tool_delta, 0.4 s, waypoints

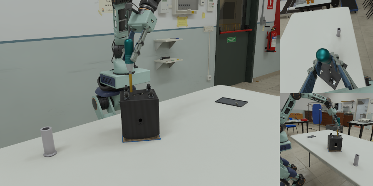R -44 120 927, -36 82 -44, -78 0 63, 35. Base. Camera 1216, -1 28 96, 100 5 0

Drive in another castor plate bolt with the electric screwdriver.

R512501513500501500490 B500500500
